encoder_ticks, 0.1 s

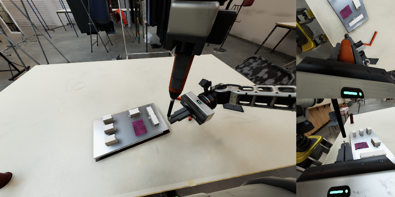R joints 84 73 -111 118 -14 55 -109, 292 -121 136, -26 94 -21, 97 26 0, 2. L joints 124 -4 -83 86 -57 96 -31, 291 -106 309, 0 0 -100, 82 -57 0, 34. Torso joints 320. Base. Head -8 46. Camera 120 -12 434, 69 -10 -72, -15 -99 0
3008,2876,780,3386,1891,2675,803,2,3454,1998,1105,3025,1404,3139,1700,34,320,0,0,2048,1953,2572

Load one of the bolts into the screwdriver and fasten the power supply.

3008,2875,780,3386,1891,2674,804,0,3454,1998,1106,3024,1404,3140,1700,0,320,0,0,2048,1953,2572
